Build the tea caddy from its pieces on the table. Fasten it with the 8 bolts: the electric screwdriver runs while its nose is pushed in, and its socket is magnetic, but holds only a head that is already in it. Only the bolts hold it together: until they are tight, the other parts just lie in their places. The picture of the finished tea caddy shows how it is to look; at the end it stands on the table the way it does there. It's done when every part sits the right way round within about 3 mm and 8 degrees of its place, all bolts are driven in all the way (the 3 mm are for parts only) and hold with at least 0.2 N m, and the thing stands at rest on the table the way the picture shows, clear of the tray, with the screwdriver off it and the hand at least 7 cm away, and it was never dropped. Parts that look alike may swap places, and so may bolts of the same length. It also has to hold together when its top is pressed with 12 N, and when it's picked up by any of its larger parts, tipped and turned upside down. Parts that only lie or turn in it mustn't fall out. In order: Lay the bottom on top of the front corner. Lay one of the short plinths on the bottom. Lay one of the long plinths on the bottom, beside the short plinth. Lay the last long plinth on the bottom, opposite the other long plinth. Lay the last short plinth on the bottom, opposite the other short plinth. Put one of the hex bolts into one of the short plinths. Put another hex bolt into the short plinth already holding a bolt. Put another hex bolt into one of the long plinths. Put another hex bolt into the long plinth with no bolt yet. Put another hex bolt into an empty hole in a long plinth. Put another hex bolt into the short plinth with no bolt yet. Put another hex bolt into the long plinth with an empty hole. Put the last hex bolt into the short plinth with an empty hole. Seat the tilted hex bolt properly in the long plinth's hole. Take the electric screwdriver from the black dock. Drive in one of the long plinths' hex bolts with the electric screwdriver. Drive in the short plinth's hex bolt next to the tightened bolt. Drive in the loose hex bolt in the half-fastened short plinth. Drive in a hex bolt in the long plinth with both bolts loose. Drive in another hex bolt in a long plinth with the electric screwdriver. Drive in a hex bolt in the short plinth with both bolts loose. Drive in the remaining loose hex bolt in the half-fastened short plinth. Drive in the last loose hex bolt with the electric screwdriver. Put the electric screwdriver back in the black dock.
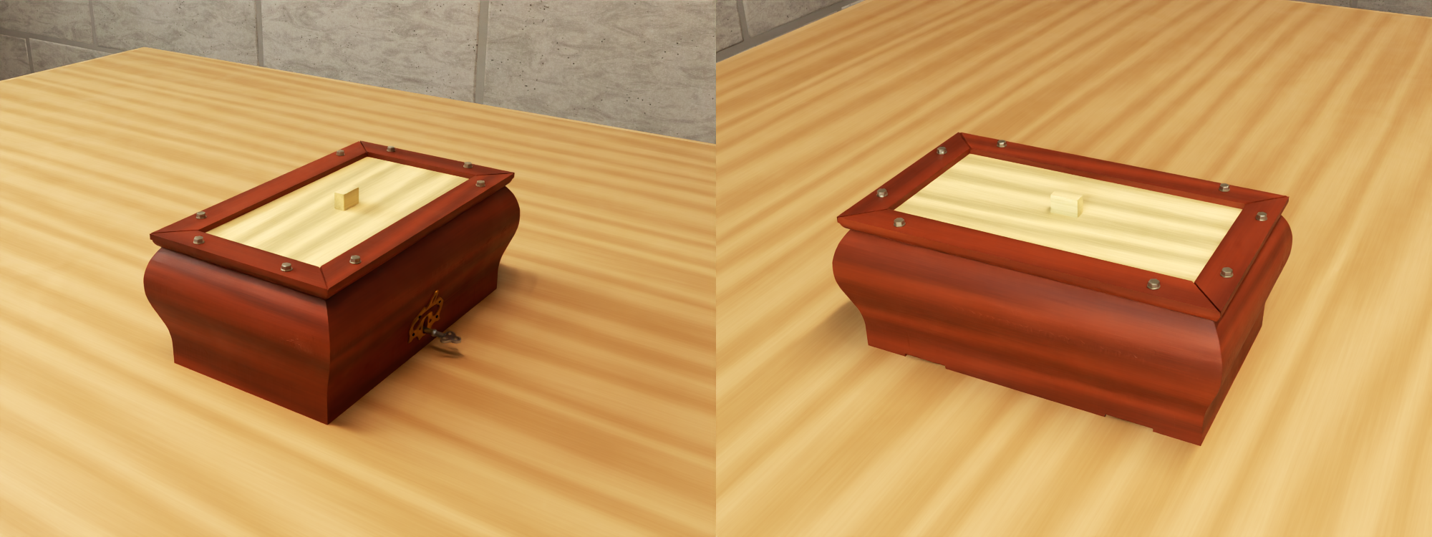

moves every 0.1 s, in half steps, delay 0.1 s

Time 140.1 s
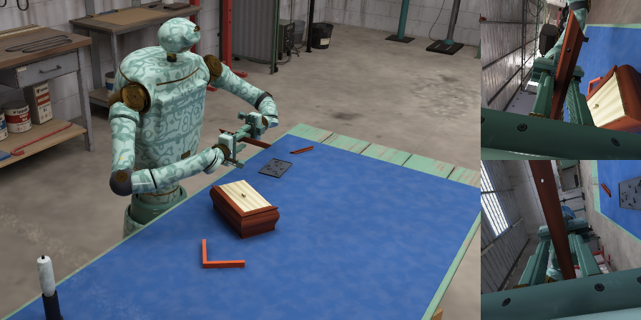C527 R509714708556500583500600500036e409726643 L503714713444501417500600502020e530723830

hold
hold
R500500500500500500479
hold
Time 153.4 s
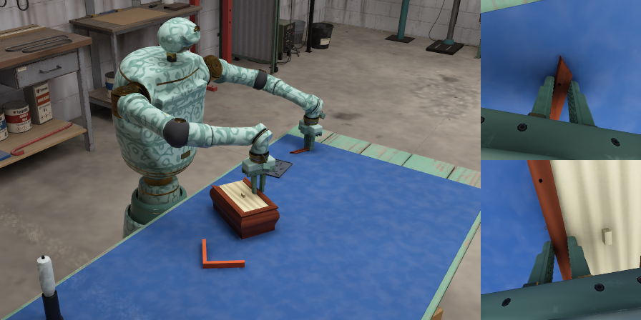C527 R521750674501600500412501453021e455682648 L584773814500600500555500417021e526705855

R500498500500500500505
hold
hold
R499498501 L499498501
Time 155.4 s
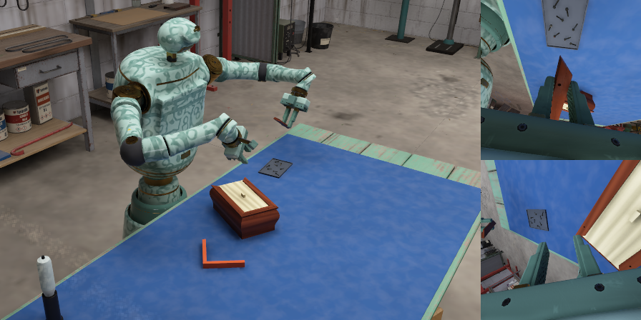C527 R511719682539572558483567428036e423691632 L551727770464579451582501442020e529696855

R476492516517474449500 L436490414476484536500
R476492516517476449500 L436490414478486537500
R475492514517478446500 L433490411476488538500e503542475
R475490514517482443500 L431490413478488537500
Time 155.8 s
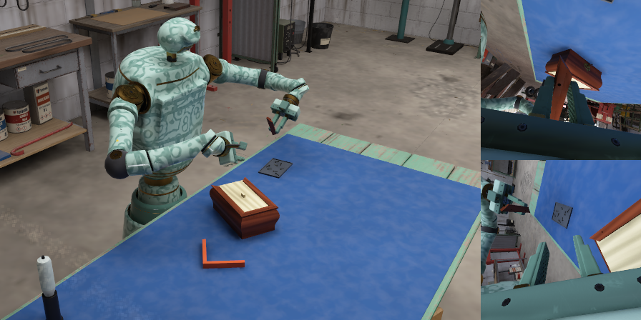C527 R506717685549546574524574437036e410703632 L536725751452559435586514450020e530703851

R475490514515484445500e453554522 L436490417479488538500
R476490519514488446500 L437488418479490538500
R483490526512492448500 L437490416479492538500
R495492534511494455500 L439492417479494538500
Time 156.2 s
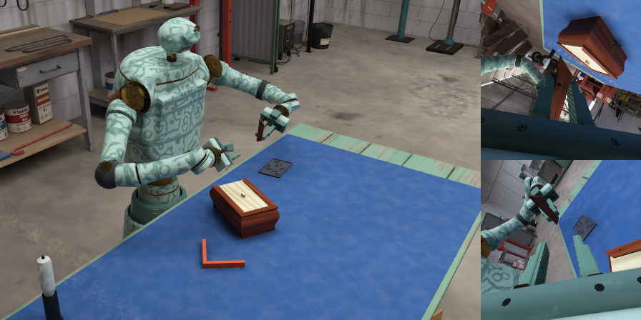C527 R501715689555516582559562448036e400715637 L522723733444534424583531453020e530714843

R509496545508496466500 L439490420480494540500
R520496551506500480500 L444490425482496538500
R526498551503500491500 L453490437485496533500
R524500544 L466494452489498523500
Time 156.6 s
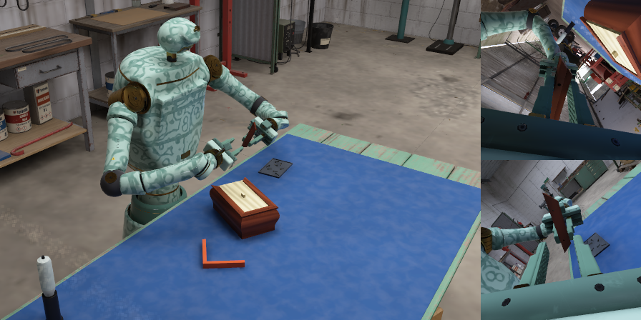C527 R504714698555500584572550453036e401727644 L510721716441506420573547450020e525729830

R519498532 L479496470493498513500
R511498523500500500500 L489498486497500506500
L496500496499500501500
hold
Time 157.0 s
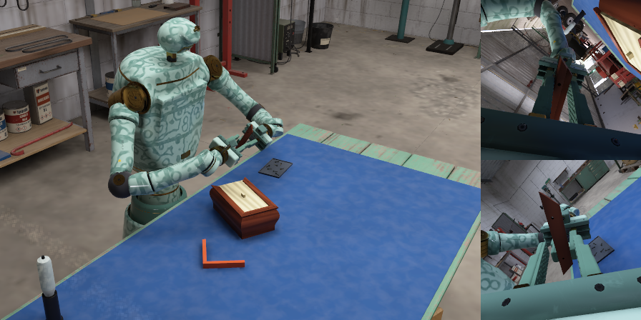C527 R507714705554500584573550453036e407730646 L506721711441498419569551448020e522735824

R500500500
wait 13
R500498503
R503500506
R507500513501500499500
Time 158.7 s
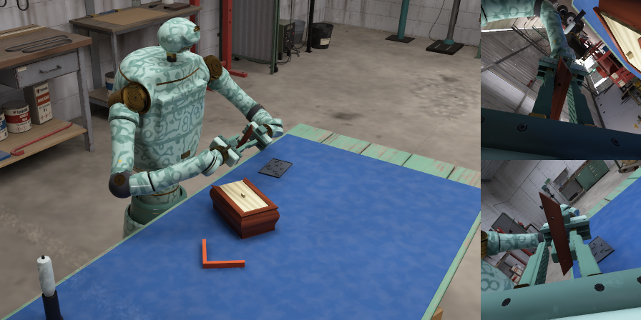C527 R508714705555500584573550453036e408730646 L506721711441498419569551448020e522735824

R510500515
R509500514
R504498510
hold
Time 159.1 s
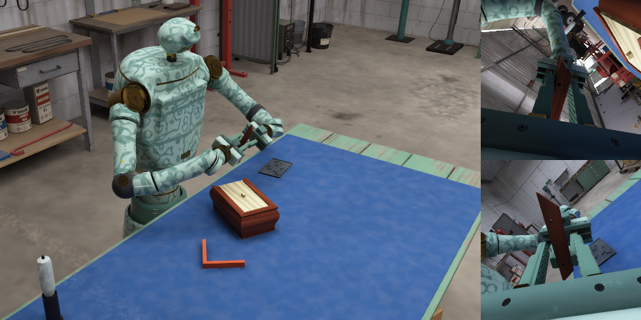C527 R510715708555499584573550453036e410731648 L506721711441498419569551448020e522735824

hold
R500500500500500500479
hold
hold
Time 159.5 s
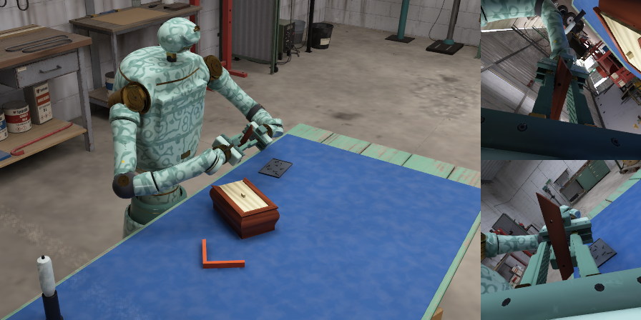C527 R510715708554499584573550453021e410731648 L506721710441498419569551448020e522735824

hold
hold
R500500500500500500492
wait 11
L499498501499500501514
hold
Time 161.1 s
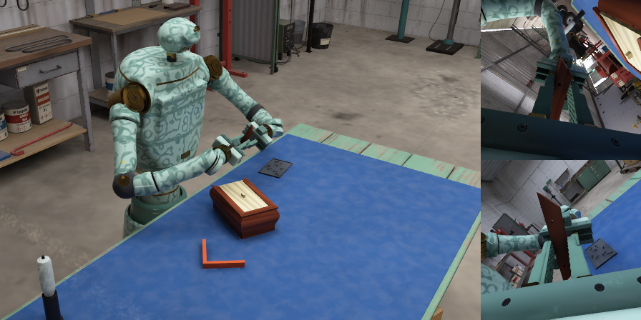C527 R510715708554499584573550454020e410731648 L506721710441498419569551449026e522735824

L499498501500500500500
R499498501
R494498497 L503500503
R490498490e490492490 L507502510
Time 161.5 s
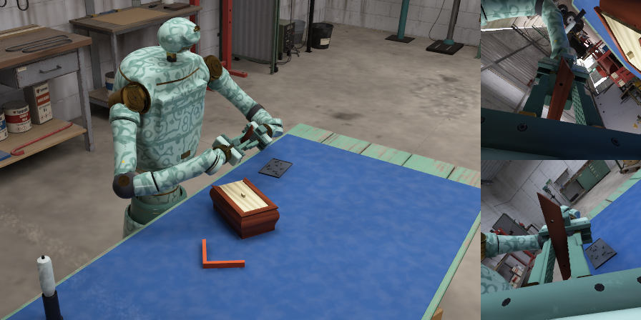C527 R510715708554499584573550453020e410731648 L506721711441497419569551448034e522735824

R489500483497500500500 L514502520
R487500482494500503500 L520500528
R486502483487500507500 L523500531504500496500
R489506489477500514500 L521502532513500490500
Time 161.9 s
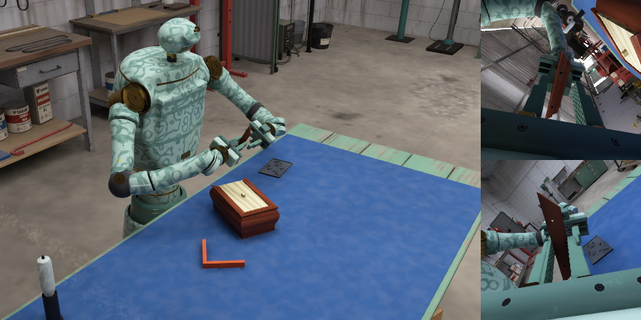C527 R507715704555502584572550452020e408729645 L510721715442498419569551449034e522734827

R491510492466498523500 L524504535524500484500
R491512492455498529500 L529508542534502477500
R487512487451500530500 L536512552541502470500
R486512483449500531500 L540514559545500466500
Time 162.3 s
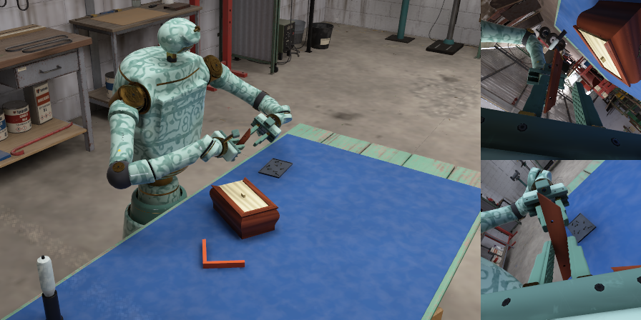C527 R505717702551534579564547439020e409715637 L516722724443523421576550459034e528724835

R486512483448500533500 L543514562549500464500
R486512483448500533500 L544512560549500464500
R484514482449500531500 L547512563549500464500
R484516482449498531500 L547510566551502466500
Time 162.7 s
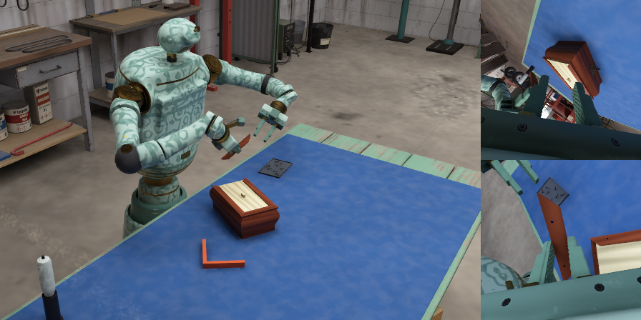C527 R502720698538572558554534423020e418698632 L526725737455563437589539476034e535706841

R483528480448498533500 L546508568549502467500
R484544479449500534500 L549508568548500466500
R483560480452500531500 L549512568549500464500
R484574482455498529500 L547520563551502466500
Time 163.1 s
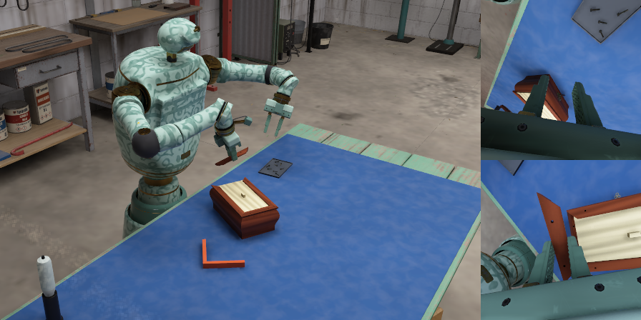C527 R499728694517595526548515414020e432685634 L537727752476590465597521488034e538695841

R487574485463498523500 L543524556545502469500
R490566490475500517500 L537524548538502473500
R493552496485500510500 L524518535528502480500
R496538499 L513512521518502487500
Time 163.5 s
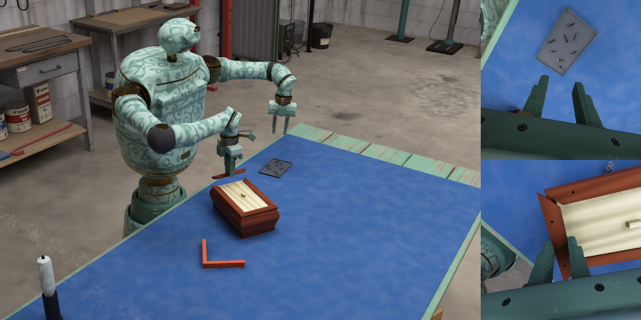C527 R496743691501600502547501412020e443683639 L546732764497600494600503491034e540689838

R499520501 L504506510508500494500
R499508501 L500502503504500499500
R499500501
hold
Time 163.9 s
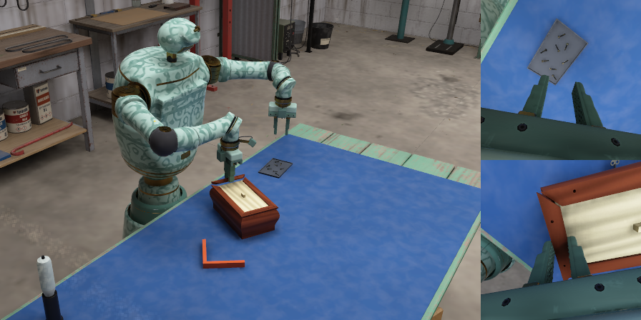C527 R496747691500600500547500412020e445686640 L547733766501600501600499491034e541689837

hold
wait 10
R500502500
R500504500
R500508500
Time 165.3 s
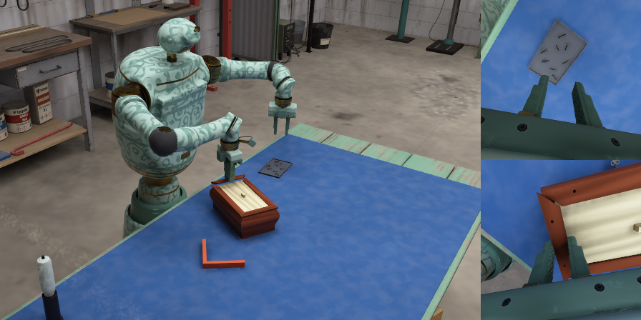C527 R496748691500600501547500412020e444686640 L547733766500600501600500491034e541689837

R500508500
R499506499
R500504497
R500504497
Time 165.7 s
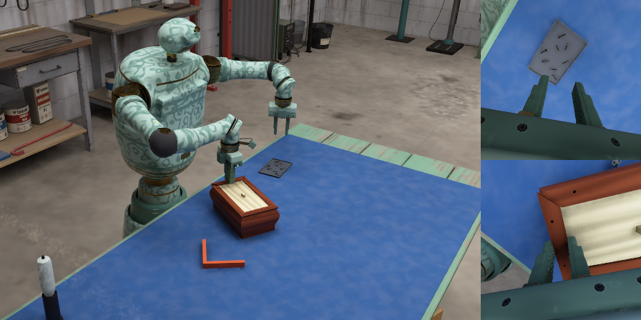C527 R496749690500600501548500412020e444687640 L547733766500600501600500491034e541689837

R500502497
hold
R500500500
hold
R500500500
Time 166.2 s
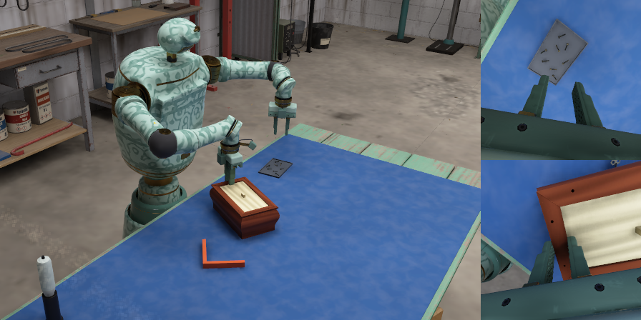C527 R497750690500600501547500412020e444688640 L547733766500600501600500491034e541689837

hold
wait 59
R499500501500500500514
R499500501500500500505
L499498501500500500478
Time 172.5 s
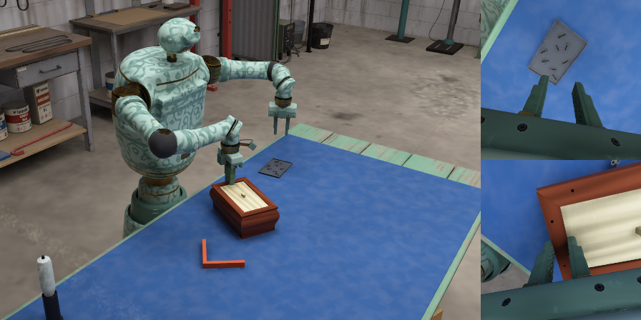C527 R497750690500600501547500412029e444688640 L547733766500600501600500491034e541689837

R500490500 L497500500500504500500
R499476499 L496502501500512500500
R497462500 L494510500500524500500
R496452501 L491520497500536500500
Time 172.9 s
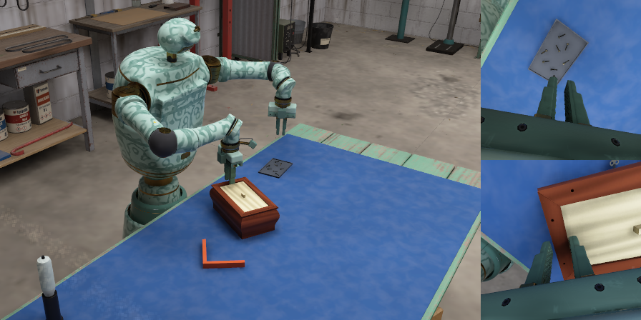C527 R497748690500600500548500412025e444687640 L547734766500600501599500487012e541689837

R497456500 L489534494500548500500
R500470500499500501500 L487548493500554500500
R500486500 L486556492500558500500
R500496500 L487558493497560500500
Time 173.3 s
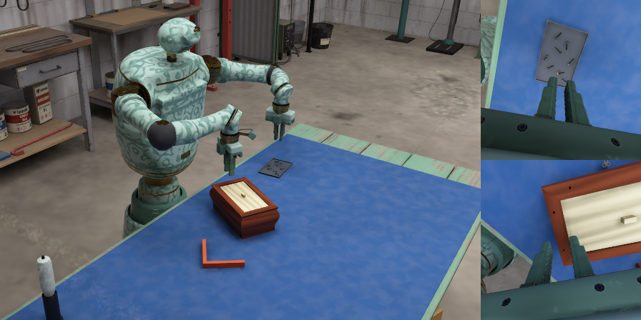C527 R496739690500600500547500412025e444680640 L545741765500600501589500454012e541694836

R500498500 L487558493497560500500
L487560493499558499500
L489560494501558499500
L487560496500556500500
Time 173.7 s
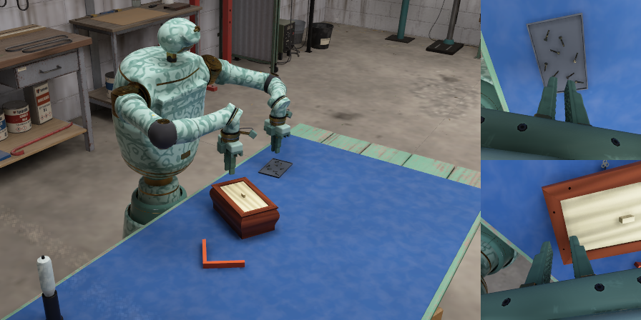C527 R496739690500600500547500412025e444680640 L542754763500600500560500420012e538704835

L487554496499548499500
L490546496499538499500
L494532497500524500500
L497520500500512500500
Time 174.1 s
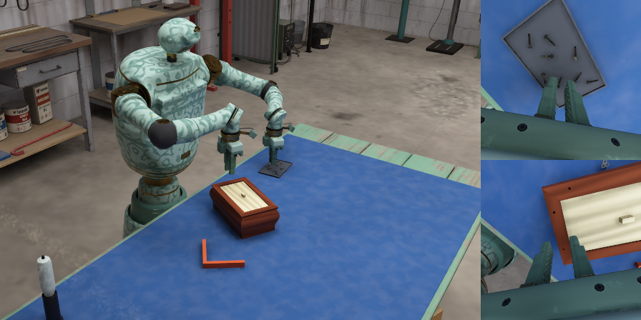C527 R496739690500600500547500412025e444680640 L540766762500600500528500404012e536712833

L499510501
hold
hold
hold
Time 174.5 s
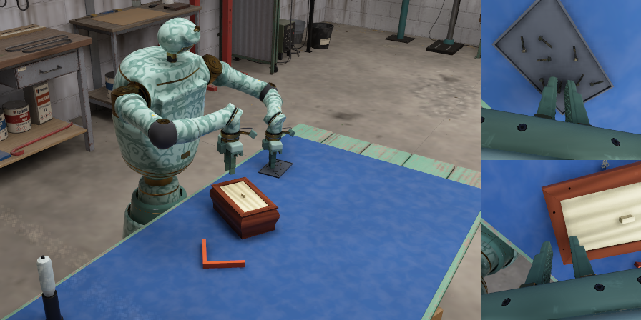C527 R496739690500600500547500412025e444680640 L540769762500600500522500403012e535713833

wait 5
L500500500
L500506500
L500512500
L500512500
L499510501
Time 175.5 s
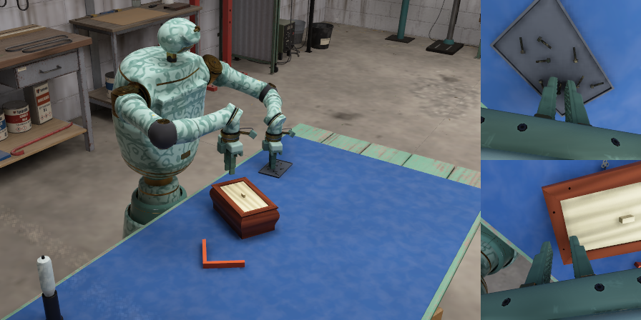C527 R496739690500600500547500412025e444680640 L540771762500600500522500403012e535714833

L499508501
L499506501499500499500
hold
hold
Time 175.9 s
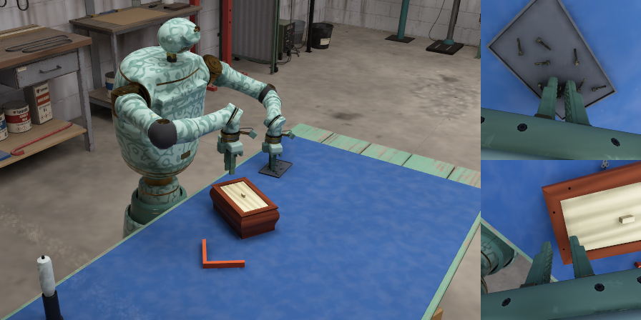C527 R496739690500600500547500412025e444680640 L540773762500600500523500403012e534715833

hold
L499502501500500500497
hold
L499502501501500501497
hold
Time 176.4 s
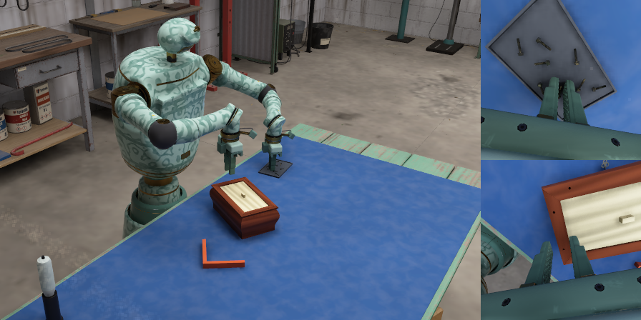C527 R496739690500600500547500412025e444680640 L540773762501600499523499403009e534715834

L499502501500500500497
hold
L499502501
L499502501500500500506
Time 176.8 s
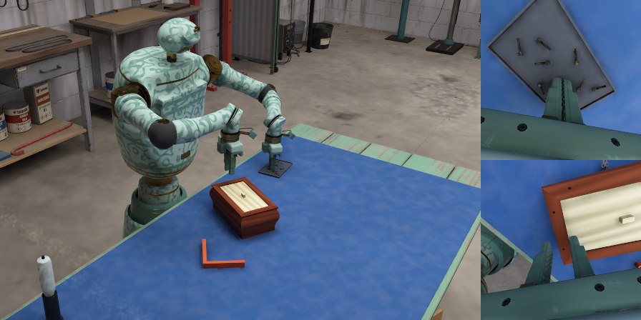C527 R496739690500600500547500412025e444680640 L540773762500600499523499403002e534715834

hold
hold
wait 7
R500498500501500499493 L499500501501500501490
R501494501503496497500 L499490501
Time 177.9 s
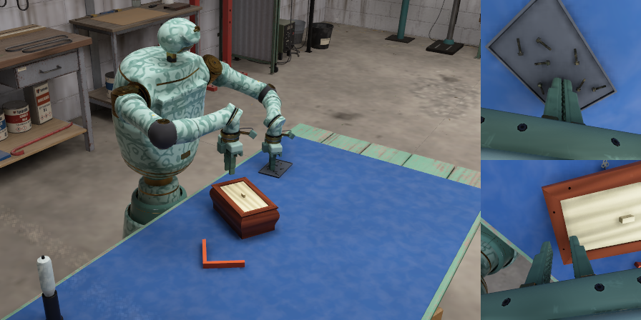C527 R496739690500600500547500412025e444680640 L540773762501600499523499403002e534715834

R503488503508492494500 L497474500500500500500
R506478506517484489500 L494452492497498500500
R507472507523478483500 L489434480493492504500
R511476508527472476500 L478424459489486509500
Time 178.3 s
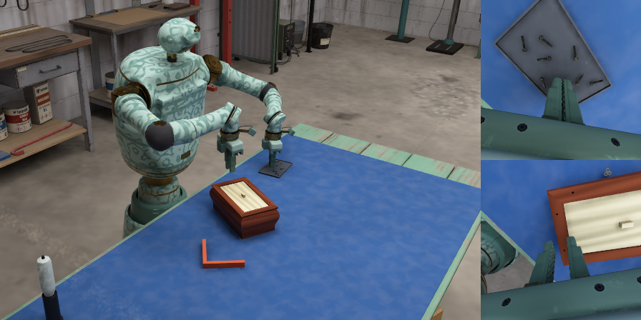C527 R497736690504600507553504415018e441681638 L539767761500600499523499403001e535712834

R514484511531468471500 L470422442485482513500
R514490508531468469500 L463428427480476517500
R513494507527472467500 L458438417478472523500
R511496508522476469500 L453454414476470524500
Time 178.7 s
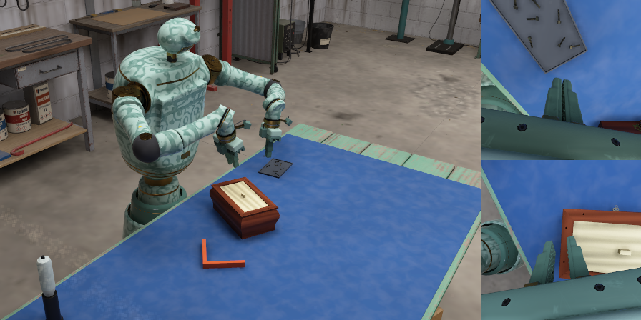C527 R500732692520593531572508431018e431691634 L533751749492599487537491408001e540707828

R509496508518478473500 L448468413476470527500
R506496506514484480500 L450480411475470528500e491536458
R503498503508492489500 L451490410476470530500
L451496410478472531500
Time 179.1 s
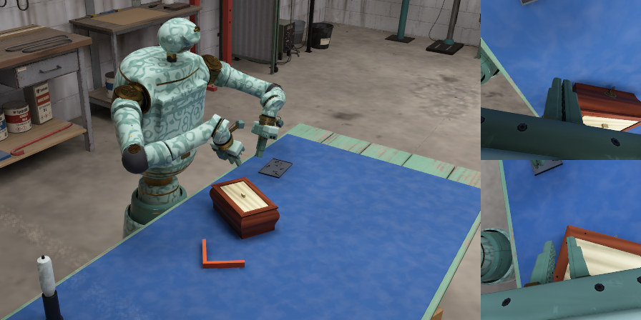C527 R503732694531582547583501444018e423699633 L522743730478592467559486421001e540711818

R499500501501500499500 L450496408479472533500
R501500501 L453496414480474531500
R503504503 L457496421482476530500e469550461
R504512510e507516507 L467498439486482526500
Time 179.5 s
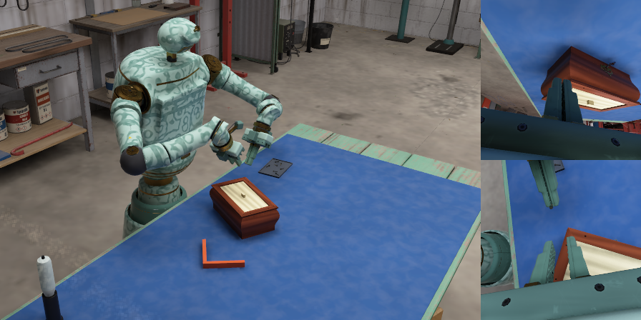C527 R503732694532581549584500445018e422700633 L512743711466579449577492437001e536720807

R506518514 L474498455489486520500
R506514511 L486500475494492511500
R503510508 L493500490
L497500497499498501500
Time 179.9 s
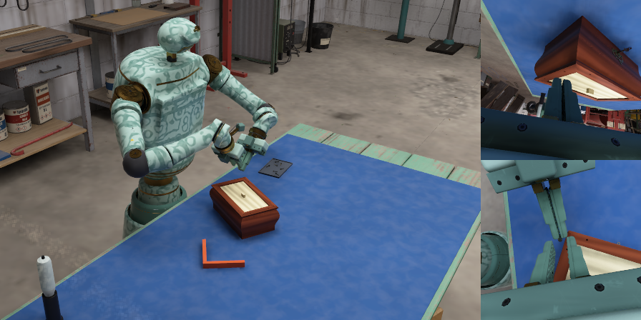C527 R504735696532581549584500445018e424703635 L506742700461570440584500445001e532726802

hold
hold
L499500501
hold
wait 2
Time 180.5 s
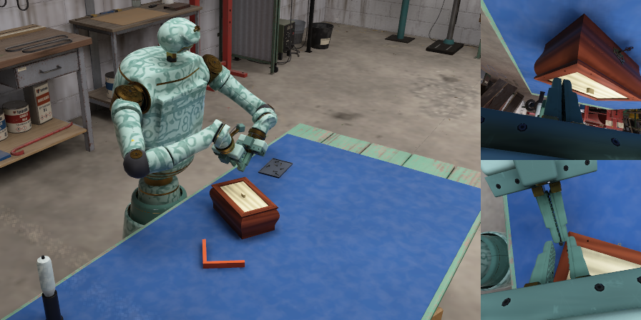C527 R504735696532581549584500445018e424704635 L506742700461569439584500446001e531727802

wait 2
R500502503
R503508506
R504510507
R503508506
R501506504
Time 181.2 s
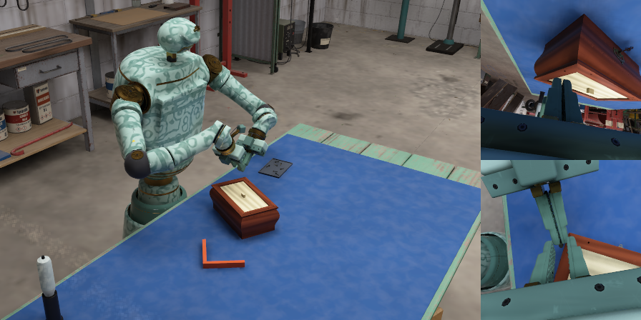C527 R505737697532581549584500445018e425705635 L506742700461569439584500446001e531727802

R500506506
hold
hold
R500500500500500500482
